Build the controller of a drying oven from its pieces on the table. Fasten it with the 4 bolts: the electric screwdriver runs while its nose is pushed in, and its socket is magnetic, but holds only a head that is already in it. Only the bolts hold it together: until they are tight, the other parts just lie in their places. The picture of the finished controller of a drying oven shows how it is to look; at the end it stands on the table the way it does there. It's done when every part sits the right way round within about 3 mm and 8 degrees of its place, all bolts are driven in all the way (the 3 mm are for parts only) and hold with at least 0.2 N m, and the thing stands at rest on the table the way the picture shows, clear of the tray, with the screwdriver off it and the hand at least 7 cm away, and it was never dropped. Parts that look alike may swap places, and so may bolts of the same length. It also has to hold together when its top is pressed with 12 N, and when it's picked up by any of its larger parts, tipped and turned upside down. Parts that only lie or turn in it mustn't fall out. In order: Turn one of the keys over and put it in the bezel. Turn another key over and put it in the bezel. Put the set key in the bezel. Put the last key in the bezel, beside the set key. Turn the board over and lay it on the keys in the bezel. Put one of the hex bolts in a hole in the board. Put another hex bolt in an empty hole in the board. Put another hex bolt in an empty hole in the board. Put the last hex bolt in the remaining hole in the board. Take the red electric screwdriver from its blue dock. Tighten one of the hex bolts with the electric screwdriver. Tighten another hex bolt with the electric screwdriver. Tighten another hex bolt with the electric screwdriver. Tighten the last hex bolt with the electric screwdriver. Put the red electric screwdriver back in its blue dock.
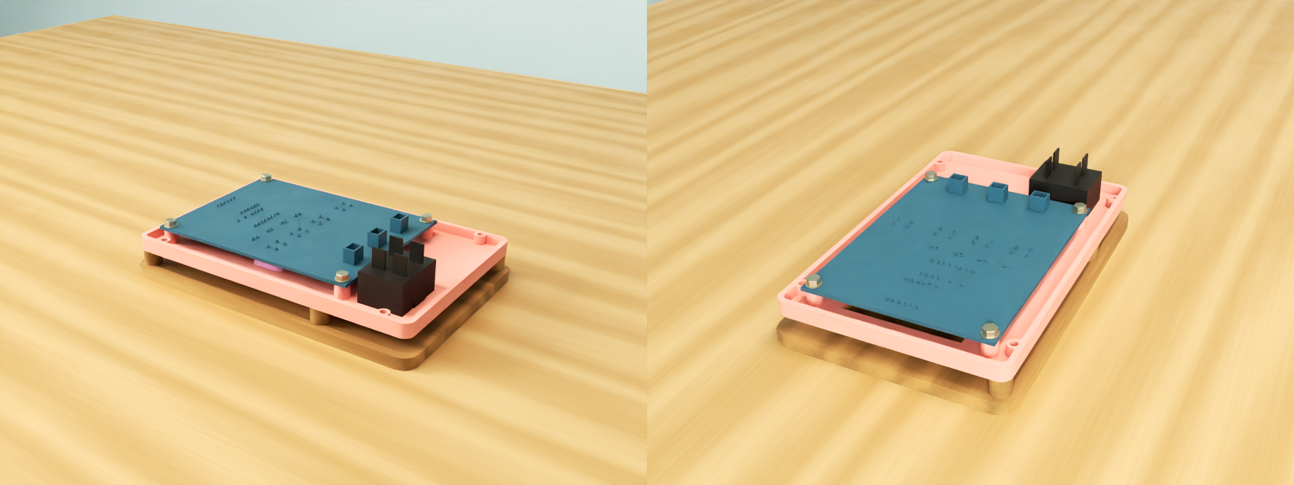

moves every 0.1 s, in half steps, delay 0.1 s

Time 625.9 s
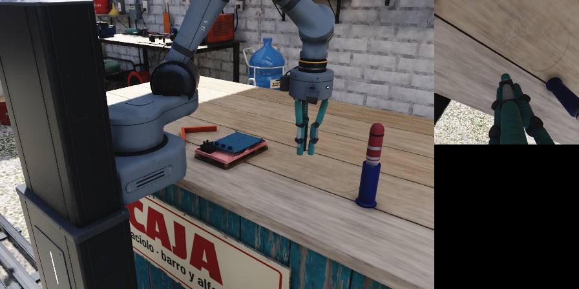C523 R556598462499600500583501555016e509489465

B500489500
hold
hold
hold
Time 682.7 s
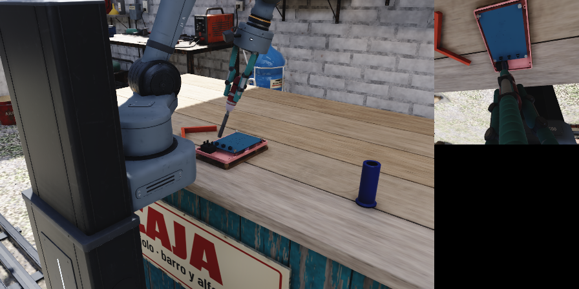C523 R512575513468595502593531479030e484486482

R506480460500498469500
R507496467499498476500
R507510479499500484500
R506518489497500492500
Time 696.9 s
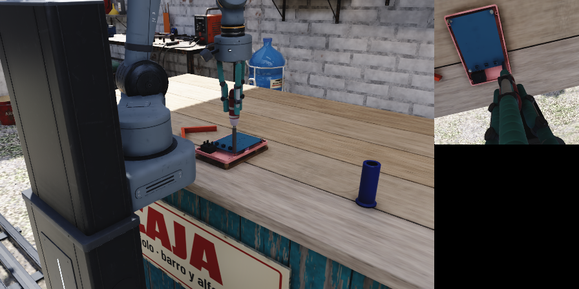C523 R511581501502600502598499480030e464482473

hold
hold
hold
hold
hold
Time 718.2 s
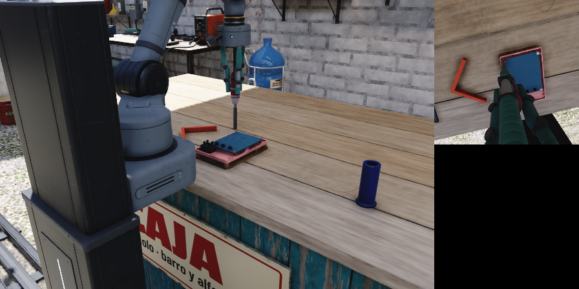C523 R513578545501600500598499479030e477493499

hold
R500500497
R503500497
R503500497
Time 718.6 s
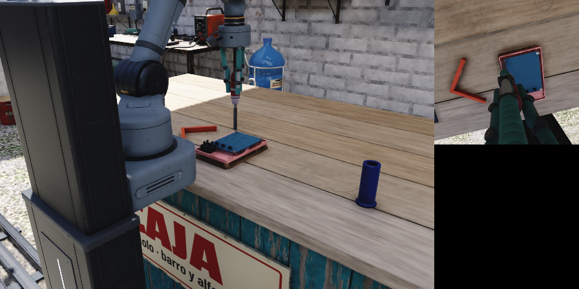C523 R513578545501600500598499479030e477492498

R503498497
R503498497
R503500497
R503500497
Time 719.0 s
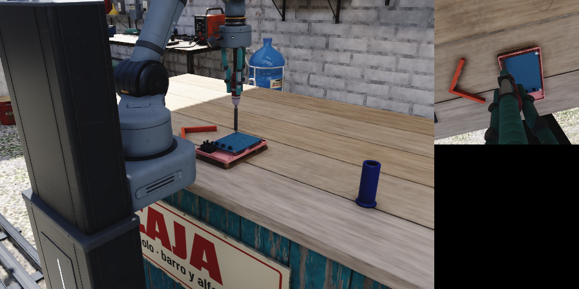C523 R514579544501600500598499479030e478492498

R504500499
R503502500
R501504499
R501506499
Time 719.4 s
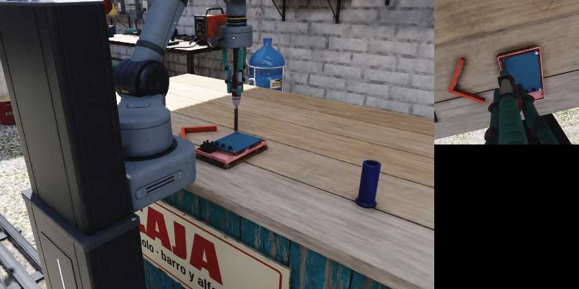C523 R514579544500600500598500479030e478492498

R503506500
R503506500
hold
hold
R503502500
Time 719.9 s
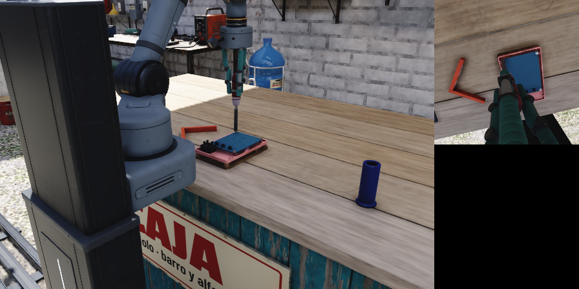C523 R514579544500600500598500479030e478492498

R503500500
R503500500
R503500500
R503498500
hold
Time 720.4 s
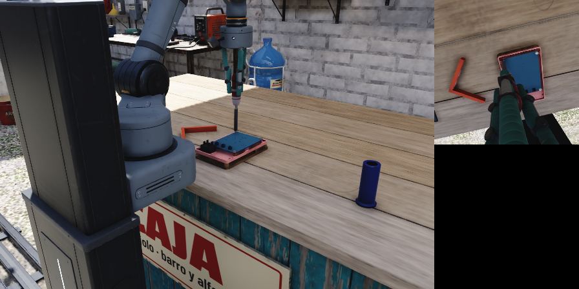C523 R514579544500600500598500479030e478492498

hold
hold
hold
R500500500
hold
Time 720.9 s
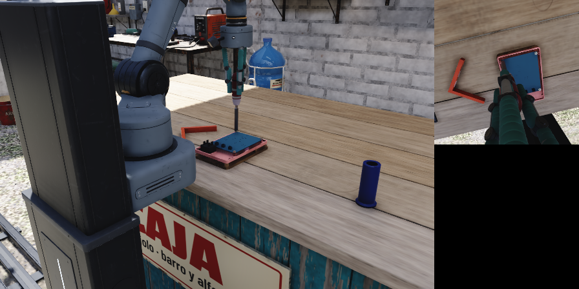C523 R514579544501600500598499479030e478492498

R499498499
R500496500
hold
hold
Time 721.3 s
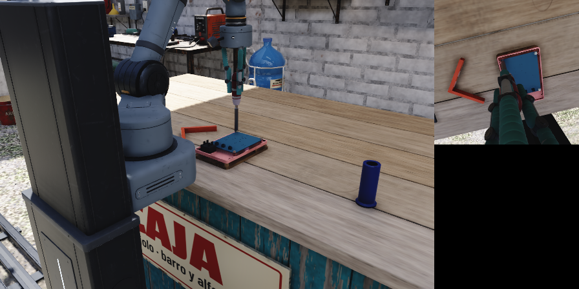C523 R514579544501600500598499479030e478492498

hold
R499500501
R499502501
R500502500
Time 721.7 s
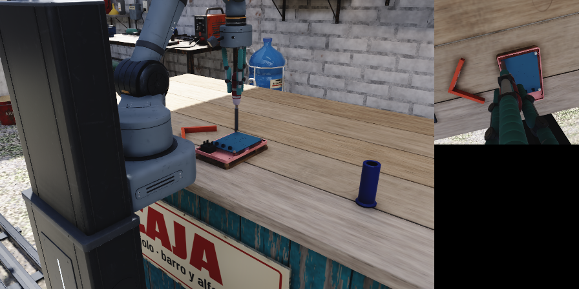C523 R514578544501600500598499479030e478492498

hold
hold
hold
hold
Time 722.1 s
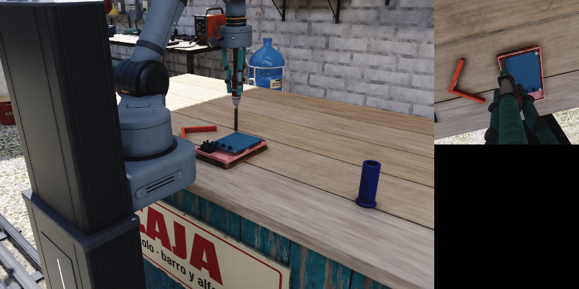C523 R514579544501600500598499479030e478492498

hold
hold
R501496501
R501492501
